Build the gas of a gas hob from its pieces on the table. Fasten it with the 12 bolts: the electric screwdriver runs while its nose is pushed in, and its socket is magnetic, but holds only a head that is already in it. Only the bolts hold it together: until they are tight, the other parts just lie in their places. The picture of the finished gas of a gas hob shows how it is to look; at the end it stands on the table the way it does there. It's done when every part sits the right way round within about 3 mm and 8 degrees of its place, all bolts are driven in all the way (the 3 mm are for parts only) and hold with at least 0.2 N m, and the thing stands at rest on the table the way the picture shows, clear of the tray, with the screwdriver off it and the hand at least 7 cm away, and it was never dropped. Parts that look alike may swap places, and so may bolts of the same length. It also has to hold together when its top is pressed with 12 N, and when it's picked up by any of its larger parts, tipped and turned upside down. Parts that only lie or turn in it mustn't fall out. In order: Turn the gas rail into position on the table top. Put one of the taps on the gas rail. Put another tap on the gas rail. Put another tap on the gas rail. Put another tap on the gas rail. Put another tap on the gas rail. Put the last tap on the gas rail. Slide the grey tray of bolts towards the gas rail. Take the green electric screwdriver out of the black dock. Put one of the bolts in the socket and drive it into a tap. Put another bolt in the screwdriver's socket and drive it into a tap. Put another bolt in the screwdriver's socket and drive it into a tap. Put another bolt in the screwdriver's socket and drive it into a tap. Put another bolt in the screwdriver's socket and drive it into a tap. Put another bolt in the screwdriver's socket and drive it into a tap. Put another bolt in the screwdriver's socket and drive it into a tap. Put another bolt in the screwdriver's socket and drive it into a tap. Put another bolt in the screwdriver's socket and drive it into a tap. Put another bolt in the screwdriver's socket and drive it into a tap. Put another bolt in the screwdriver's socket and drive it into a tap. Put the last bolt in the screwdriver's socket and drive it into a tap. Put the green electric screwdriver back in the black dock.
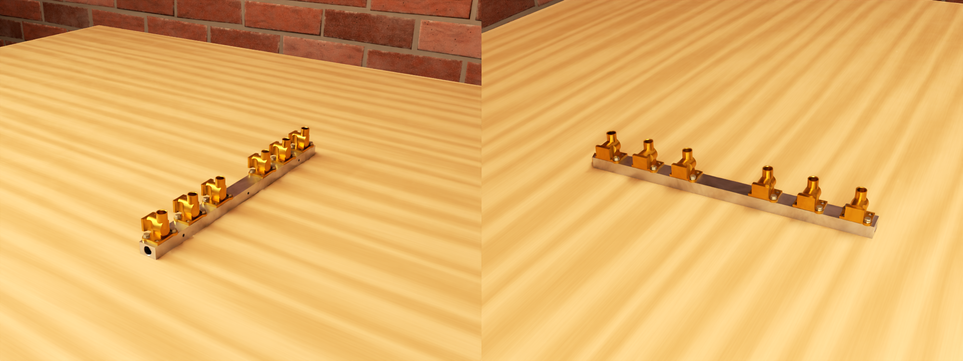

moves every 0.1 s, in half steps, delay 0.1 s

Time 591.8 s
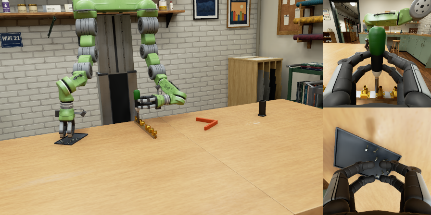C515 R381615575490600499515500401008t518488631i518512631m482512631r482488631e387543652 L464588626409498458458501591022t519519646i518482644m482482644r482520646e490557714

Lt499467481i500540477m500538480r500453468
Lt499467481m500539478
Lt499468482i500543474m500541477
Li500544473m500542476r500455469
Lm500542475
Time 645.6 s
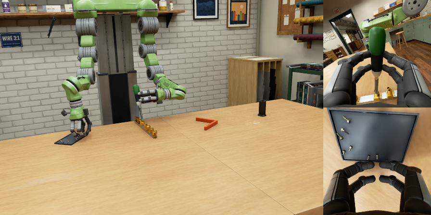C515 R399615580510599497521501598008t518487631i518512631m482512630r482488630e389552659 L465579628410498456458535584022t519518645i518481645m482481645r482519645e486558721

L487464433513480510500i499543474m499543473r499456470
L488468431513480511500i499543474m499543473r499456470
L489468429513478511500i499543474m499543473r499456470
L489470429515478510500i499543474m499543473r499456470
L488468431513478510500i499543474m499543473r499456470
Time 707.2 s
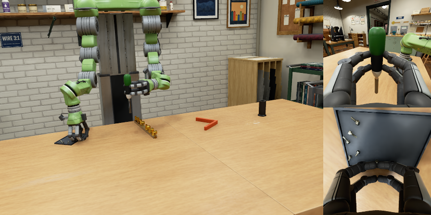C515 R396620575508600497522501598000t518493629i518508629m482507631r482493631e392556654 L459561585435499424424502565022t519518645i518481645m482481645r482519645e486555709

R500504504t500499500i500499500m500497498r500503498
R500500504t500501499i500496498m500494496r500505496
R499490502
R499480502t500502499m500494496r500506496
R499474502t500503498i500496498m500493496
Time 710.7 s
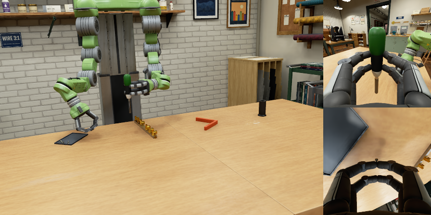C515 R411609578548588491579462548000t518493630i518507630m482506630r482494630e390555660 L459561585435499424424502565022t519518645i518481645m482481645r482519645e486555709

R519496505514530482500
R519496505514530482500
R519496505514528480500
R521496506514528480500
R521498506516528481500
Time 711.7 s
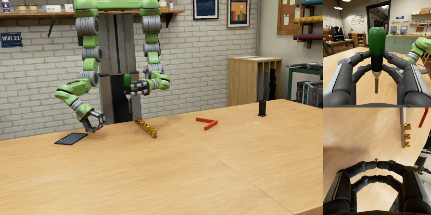C515 R422607581569570484570429491000t518493630i518507630m482506630r482494630e390556667 L459561585435499424424502565022t519518645i518481645m482481645r482519645e486555709

R519496505520524478500
R520500508521522478500
R520500508521522478500
R519498507521522478500
R520498508521520478500
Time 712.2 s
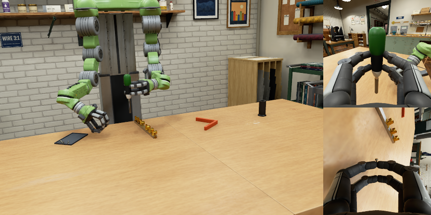C515 R428607582579559481550421463000t518493630i518507630m482506630r482494630e390557669 L459561585435499424424502565022t519518645i518481645m482481645r482519645e486555709

R521496506523518479500
R523498507524518477500
R521498506524518477500
R520498508524516477500
R519496507524516477500
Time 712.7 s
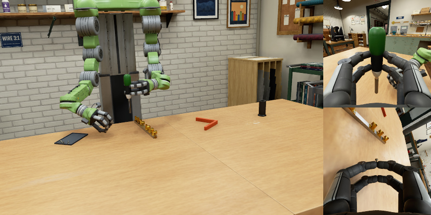C515 R434606583586547479526425440000t518493630i518507630m482506630r482494630e390557670 L459561585435499424424502565022t519518645i518481645m482481645r482519645e486555709

R519498507526514478500
R521498506527514476500
R521498506527512476500
R520498508527512476500
R520496508527512476500
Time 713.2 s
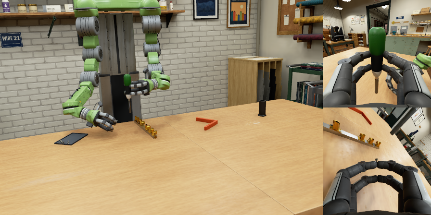C515 R439605584592533477503439421000t518493630i518507630m482506630r482494630e390558670 L459561585435499424424502565022t519518645i518481645m482481645r482519645e486555709

R522494509527510476500
R523494507527510476500
R520496508527508476500
R520498508527508476500
R520498508527508476500
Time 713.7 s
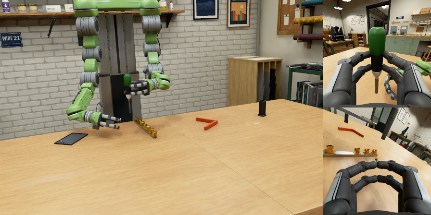C515 R445604585595519475484462409000t518493630i518507630m482506630r482494630e391558670 L459561585435499424424502565022t519518645i518481645m482481645r482519645e486555709

R520498508527510476500
R520498508527510476500
R523498507527508476500
R528494505525508475500
R533492498520506482500
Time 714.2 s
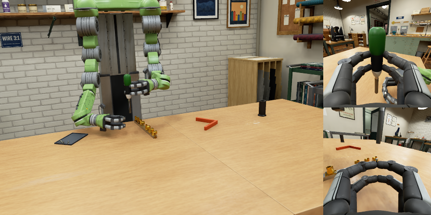C515 R451603586596504471471490405000t518493630i518507630m482506630r482494630e392559670 L459561585435499424424502565022t519518645i518481645m482481645r482519645e486555709

R541490494511504489500
R538490491
R528494494
R514494497
R506496500
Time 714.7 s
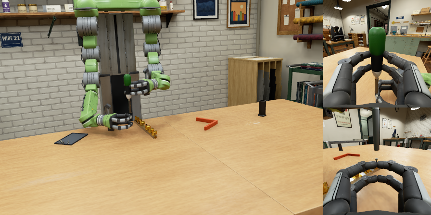C515 R460601584595500468468499405000t518493630i518507630m482506630r482494630e394559669 L459561585435499424424502565022t519518645i518481645m482481645r482519645e486555709

hold
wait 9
R499496502
R499488504
R499482504
R497480503500500500500
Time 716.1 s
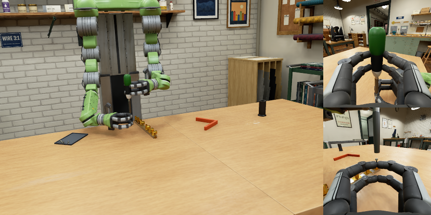C515 R460600584595500468468499405000t518493630i518507630m482506630r482494630e394559669 L459561585435499424424502565022t519518645i518481645m482481645r482519645e486555709

R497484503
R499486502i500494497
R499488502
R499492502
R500492500i500493496 Lt499469483
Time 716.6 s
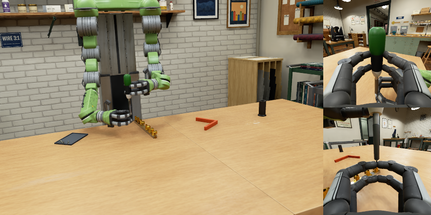C515 R459597585595500468468499405000t518493630i518507630m482506630r482494630e394559672 L459561585435499424424502565022t519518645i518481645m482481645r482519645e486555709

R502494501
hold
Lt500469483
R499498504
R497496503
R497496501
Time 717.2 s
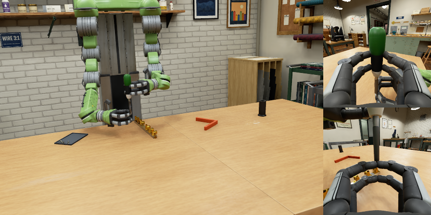C515 R460596584595500468468499405000t518493630i518507630m482506630r482494630e394559672 L459561585435499424424502565022t518518645i518481645m482481645r482518645e486555709

R498498499
R500500500
R504498501
R503498503
R500498504
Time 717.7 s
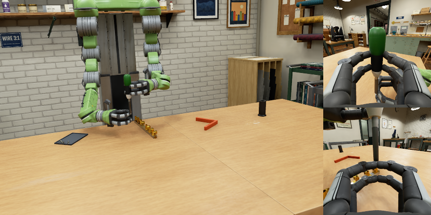C515 R459596584595500468468499405000t518494629i518506629m482506630r482494630e394559671 L459561585435499424424502565022t518518645i518481645m482480645r482518645e486555709

R499498504
R499498504
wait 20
Lr499456471
Lr499456471
Lr499456471
Lr499456471
Lr499456471
Lr499456471
Lr499456471
Lr499456471
Li499543473m499543473r499456471
Li499543473m499543473r499456471
Li499543474r499456471
Li499543474r499456471
Li499543473m499543473r499456471
Li499543473m499543473r499456471
Li499543473m499543473r499456471
Li499543473m499543473r499456471
Li499543473m499543473r499456471
Li499543473m499543473r499456471
Li499543473m499543473r499456471
Li499543473m499543473r499456471
Li499543473m499543473r499456471
Li499543473m499543473r499456471
Li499543473m499543473r499456471
Rt500503498r500508495 Li499543473m499543473r499456471
Rt500499500i500500499m500498498r500502498 Li499543473m499543473r499456471
Rt500493501i500507500m500506499r500494499 Li499543473m499543473r499456471
Rt500490502i500510501m500510500r500490500 Li499543473m499543473r499456471
